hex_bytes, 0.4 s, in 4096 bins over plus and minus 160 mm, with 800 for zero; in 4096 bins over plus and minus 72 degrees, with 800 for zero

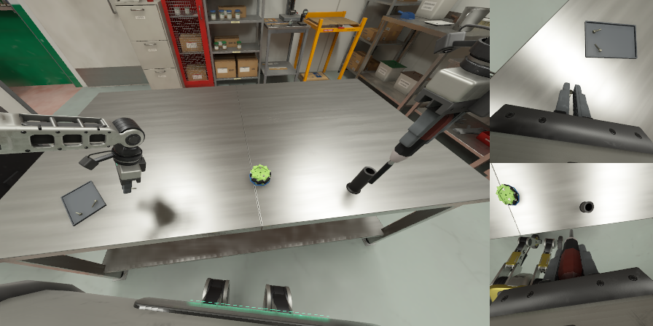R 335 212 241, 0 100 0, 98 0 22, 30. L -384 458 278, -39 88 -26, -58 -2 81, 8. Base. Head 5 50. Camera 523, 0 77 64, 100 0 0

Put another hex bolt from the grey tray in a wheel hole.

800800800800800800D234FE64661E60A910AF4FFF800800800800800
